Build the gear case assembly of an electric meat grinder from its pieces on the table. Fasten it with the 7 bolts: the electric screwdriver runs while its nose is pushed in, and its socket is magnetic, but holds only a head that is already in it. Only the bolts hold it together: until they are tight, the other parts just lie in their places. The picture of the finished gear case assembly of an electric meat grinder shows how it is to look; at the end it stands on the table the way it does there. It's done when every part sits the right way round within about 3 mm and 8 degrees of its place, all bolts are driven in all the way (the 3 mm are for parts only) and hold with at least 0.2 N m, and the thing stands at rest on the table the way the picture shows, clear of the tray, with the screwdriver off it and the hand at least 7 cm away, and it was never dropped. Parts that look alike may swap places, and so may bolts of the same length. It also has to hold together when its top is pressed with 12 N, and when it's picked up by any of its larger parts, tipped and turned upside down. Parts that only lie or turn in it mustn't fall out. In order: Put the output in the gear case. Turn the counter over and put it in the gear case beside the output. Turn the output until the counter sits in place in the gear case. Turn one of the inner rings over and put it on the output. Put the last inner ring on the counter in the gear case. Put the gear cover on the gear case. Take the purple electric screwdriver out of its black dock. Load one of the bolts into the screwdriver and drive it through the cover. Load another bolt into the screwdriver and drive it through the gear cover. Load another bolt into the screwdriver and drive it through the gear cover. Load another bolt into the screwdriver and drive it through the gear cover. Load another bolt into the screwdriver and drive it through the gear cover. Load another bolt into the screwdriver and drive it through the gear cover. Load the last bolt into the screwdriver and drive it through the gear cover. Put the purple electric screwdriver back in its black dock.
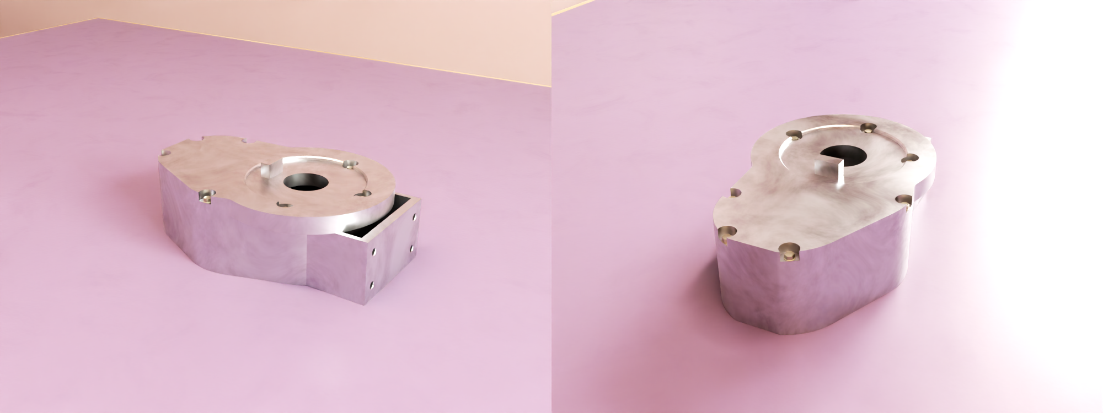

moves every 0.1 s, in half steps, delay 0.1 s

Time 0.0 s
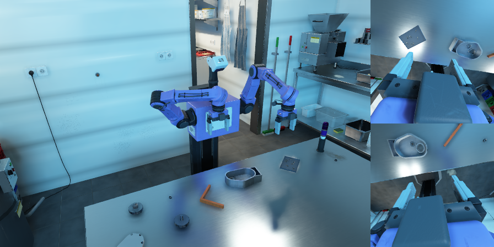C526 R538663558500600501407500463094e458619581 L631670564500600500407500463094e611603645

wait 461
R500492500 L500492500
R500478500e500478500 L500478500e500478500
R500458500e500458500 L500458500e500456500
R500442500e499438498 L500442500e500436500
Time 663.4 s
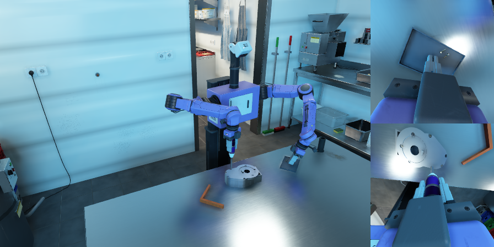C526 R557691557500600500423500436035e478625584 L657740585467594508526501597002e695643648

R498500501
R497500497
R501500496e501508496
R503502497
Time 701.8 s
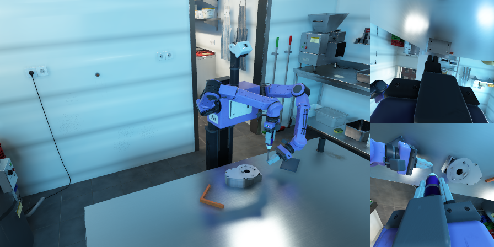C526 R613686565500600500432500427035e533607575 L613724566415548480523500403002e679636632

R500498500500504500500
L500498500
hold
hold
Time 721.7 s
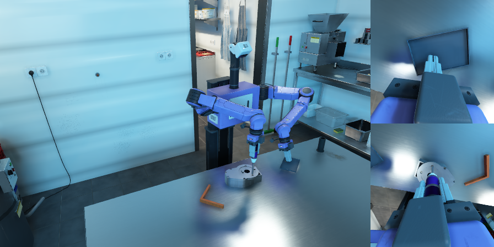C526 R585691541500600501430501428035e509616571 L657740591520594473420500440002e701653659

R499498503
R497498499
R497498497
R501498496
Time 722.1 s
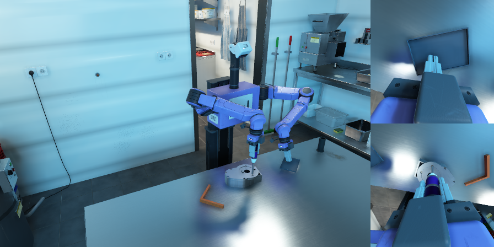C526 R585691541500600501430501428035e509616571 L657740591520594473420500440002e701653659

R503498497
R504498501
R503498503
R500498506
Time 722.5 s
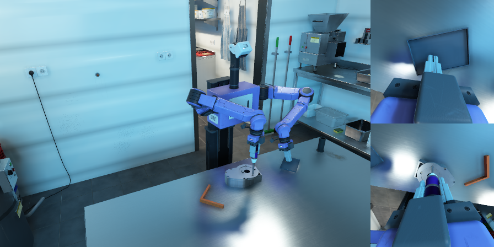C526 R585691541500600501430501428035e510616571 L657740591520594473420500440002e701653659

R498498505
R496500501
R497500497
hold
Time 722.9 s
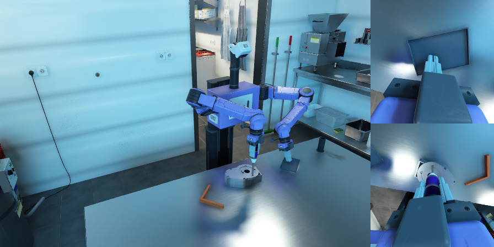C526 R585691541501600501430501428035e509616571 L657740591520594473420500440002e701653659

R501504497
hold
R503502501
hold
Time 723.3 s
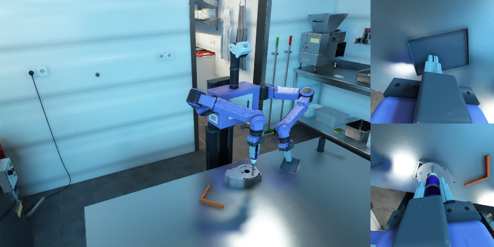C526 R585692541500600501430501428035e510616571 L657740591520594473420500440002e701653659

hold
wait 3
R500502500
R500506500
R500510500
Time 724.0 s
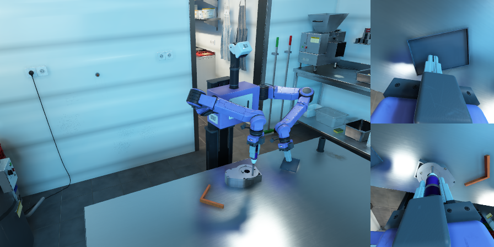C526 R585692541500600501430501428035e510616571 L657740591520594473420500440002e701653659

R501512502
R501512502
R501512502
R500510500
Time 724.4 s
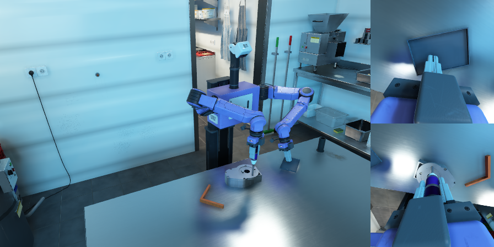C526 R585694541500600500430500428035e510616571 L657740591520594473420500440002e701653659

hold
hold
R500506500
hold
